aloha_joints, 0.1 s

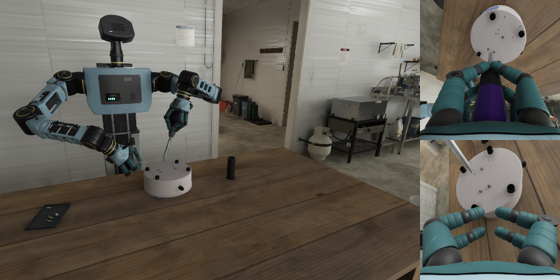R joints 59 33 -73 85 -75 61 -126, 471 7 900, -15 71 -69, 92 -15 -36, 14, tips 19 -15 109, 19 15 109, -19 15 109, -19 -15 109. L joints 63 59 -52 117 -86 91 90, 435 168 1040, 6 -36 -93, 81 56 -16, 0, tips 20 8 128, 19 -8 129, -19 -7 129, -19 9 129. Torso joints 719. Base. Camera 1443 -146 1320, -86 42 -30, 43 90 2
[1.103, 1.021, -0.906, 2.043, -1.506, 1.580, 1.579, 0.00, 0.020, 0.008, 0.128, 0.019, -0.008, 0.129, -0.019, -0.007, 0.129, -0.019, 0.009, 0.129, 1.022, 0.572, -1.282, 1.478, -1.301, 1.065, -2.193, 0.12, 0.019, -0.015, 0.109, 0.019, 0.015, 0.109, -0.019, 0.015, 0.109, -0.019, -0.015, 0.109, 0.719, 0.000, 0.000, 0.000]

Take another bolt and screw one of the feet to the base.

[1.162, 0.961, -0.950, 2.039, -1.549, 1.677, 1.807, 0.00, 0.018, -0.003, 0.123, 0.019, 0.014, 0.116, -0.019, 0.013, 0.117, -0.019, -0.013, 0.117, 1.089, 0.632, -1.332, 1.486, -1.316, 1.133, -1.797, 0.13, 0.019, -0.015, 0.109, 0.019, 0.015, 0.109, -0.019, 0.015, 0.109, -0.019, -0.015, 0.109, 0.719, 0.000, 0.000, 0.000]
